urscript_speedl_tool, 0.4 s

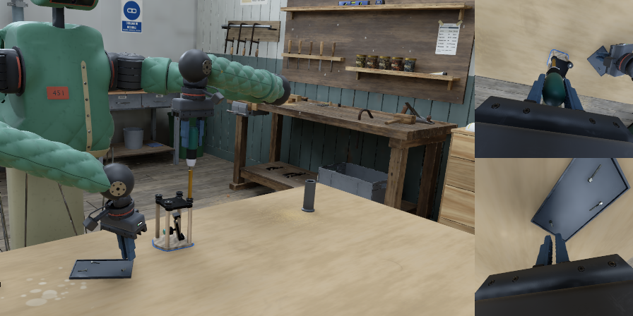R -249 542 1118, 10 98 18, -86 0 50, 8. L -111 277 1288, -1 100 0, -77 -1 -64, 34. Camera 1344, 1 24 97, 100 -5 0

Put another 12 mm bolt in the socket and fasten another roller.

speedl(in_tool([0.000, 0.000, 0.000, 0.00, 0.00, 0.00]), a=5) # right
rq_move(234) # right
speedl(in_tool([-0.002, 0.001, 0.015, 0.00, 0.00, 0.00]), a=5) # left
rq_move(199) # left
